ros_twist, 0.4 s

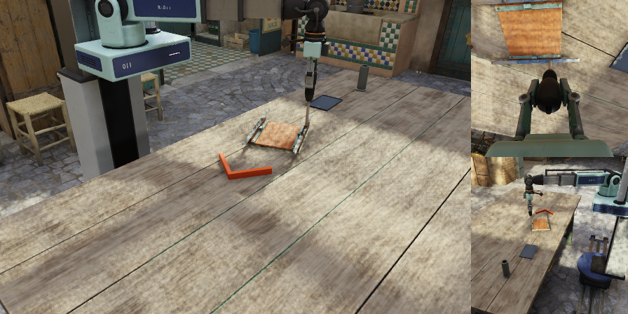R 630 312 195, 1 -2 -100, -40 91 -2, 37. Base. Camera 1292 -750 610, -60 63 -50, 73 68 0

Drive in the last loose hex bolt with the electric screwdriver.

twist: {linear: {x: 0.000, y: 0.000, z: 0.000}, angular: {x: 0.00, y: 0.00, z: 0.00}}
gripper: {position: 0.000}
cmd_vel: {linear: {x: 0.000, y: 0.000}, angular: {z: 0.000}}
